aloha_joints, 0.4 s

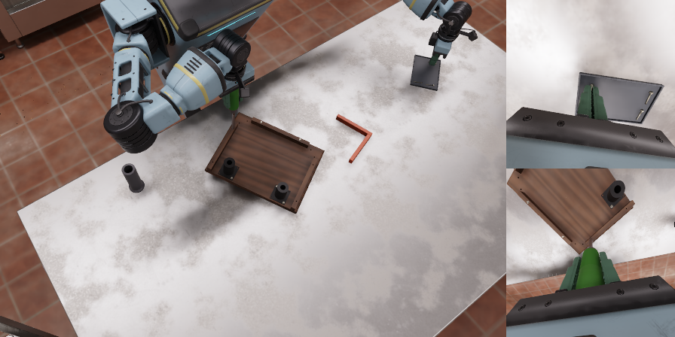R joints 127 34 -76 132 -74 99 -80, 336 -114 976, -2 0 -100, -1 -100 0, 33. L joints 90 70 -64 56 -96 82 17, 482 668 776, 0 0 -100, 55 -83 0, 2. Torso joints 358. Base. Camera 986 -524 1961, -39 29 -88, 59 81 1
[1.562, 1.228, -1.109, 0.984, -1.684, 1.426, 0.305, 0.01, 2.210, 0.597, -1.331, 2.309, -1.292, 1.730, -1.388, 0.30, 0.358, 0.000, 0.000, 0.000]

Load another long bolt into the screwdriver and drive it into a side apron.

[1.562, 1.227, -1.109, 0.982, -1.684, 1.426, 0.304, 0.00, 2.190, 0.597, -1.350, 2.331, -1.347, 1.719, -1.377, 0.00, 0.358, 0.000, 0.000, 0.000]
